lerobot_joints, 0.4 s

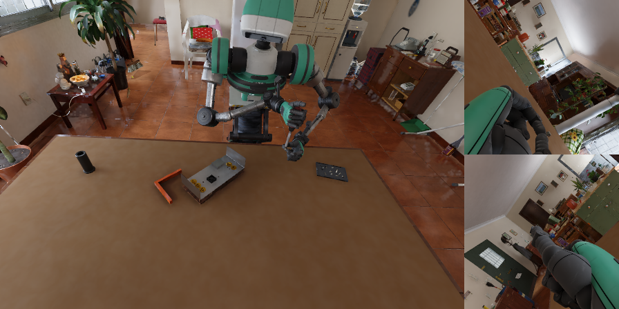R joints 41 11 -62 121 147 54 -36, 463 167 1102, 41 91 8, 91 -41 9, 0, tips 66 94 79, 22 41 74, 5 35 64, -11 34 65, -29 45 73. L joints -3 51 -31 117 61 24 70, 450 105 906, 36 -91 19, -93 -37 0, 0, tips 18 -39 106, 19 -52 108, 6 -43 66, -9 -40 59, -21 -40 54. Torso joints 229. Base. Camera 1157 -175 1515, -74 5 -68, 1 100 7
{"right_j1.pos": 41.4, "right_j2.pos": 10.6, "right_j3.pos": -61.6, "right_j4.pos": 120.6, "right_j5.pos": 147.0, "right_j6.pos": 54.3, "right_j7.pos": -36.3, "right_grip.pos": 0, "right_thumb_x.pos": 66.1, "right_thumb_y.pos": 94.4, "right_thumb_z.pos": 79.5, "right_index_x.pos": 21.6, "right_index_y.pos": 41.0, "right_index_z.pos": 73.6, "right_middle_x.pos": 5.0, "right_middle_y.pos": 34.6, "right_middle_z.pos": 64.1, "right_ring_x.pos": -11.3, "right_ring_y.pos": 34.4, "right_ring_z.pos": 64.7, "right_little_x.pos": -28.9, "right_little_y.pos": 45.0, "right_little_z.pos": 73.2, "left_j1.pos": -3.2, "left_j2.pos": 51.0, "left_j3.pos": -31.3, "left_j4.pos": 117.4, "left_j5.pos": 60.7, "left_j6.pos": 23.7, "left_j7.pos": 70.4, "left_grip.pos": 0, "left_thumb_x.pos": 17.7, "left_thumb_y.pos": -39.5, "left_thumb_z.pos": 106.4, "left_index_x.pos": 19.1, "left_index_y.pos": -51.6, "left_index_z.pos": 108.1, "left_middle_x.pos": 6.4, "left_middle_y.pos": -43.4, "left_middle_z.pos": 66.4, "left_ring_x.pos": -9.5, "left_ring_y.pos": -40.3, "left_ring_z.pos": 59.0, "left_little_x.pos": -21.1, "left_little_y.pos": -40.1, "left_little_z.pos": 53.8, "t1.pos": 228.9, "forward.pos": 0.0, "left.pos": 0.0, "turn_left.pos": 0.0}

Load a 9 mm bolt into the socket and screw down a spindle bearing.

{"right_j1.pos": 41.6, "right_j2.pos": 10.6, "right_j3.pos": -61.6, "right_j4.pos": 120.7, "right_j5.pos": 147.4, "right_j6.pos": 54.6, "right_j7.pos": -36.7, "right_grip.pos": 0, "right_thumb_x.pos": 64.0, "right_thumb_y.pos": 95.3, "right_thumb_z.pos": 79.7, "right_index_x.pos": 21.7, "right_index_y.pos": 41.4, "right_index_z.pos": 69.9, "right_middle_x.pos": 5.0, "right_middle_y.pos": 36.0, "right_middle_z.pos": 60.8, "right_ring_x.pos": -11.3, "right_ring_y.pos": 35.5, "right_ring_z.pos": 61.9, "right_little_x.pos": -28.9, "right_little_y.pos": 44.8, "right_little_z.pos": 71.8, "left_j1.pos": -3.8, "left_j2.pos": 51.0, "left_j3.pos": -30.3, "left_j4.pos": 118.4, "left_j5.pos": 61.4, "left_j6.pos": 22.9, "left_j7.pos": 69.6, "left_grip.pos": 0, "left_thumb_x.pos": 18.4, "left_thumb_y.pos": -44.1, "left_thumb_z.pos": 104.3, "left_index_x.pos": 20.1, "left_index_y.pos": -46.6, "left_index_z.pos": 104.1, "left_middle_x.pos": 6.4, "left_middle_y.pos": -44.4, "left_middle_z.pos": 63.3, "left_ring_x.pos": -10.5, "left_ring_y.pos": -41.3, "left_ring_z.pos": 57.0, "left_little_x.pos": -21.3, "left_little_y.pos": -41.5, "left_little_z.pos": 51.5, "t1.pos": 228.9, "forward.pos": 0.0, "left.pos": 0.1, "turn_left.pos": 0.0}
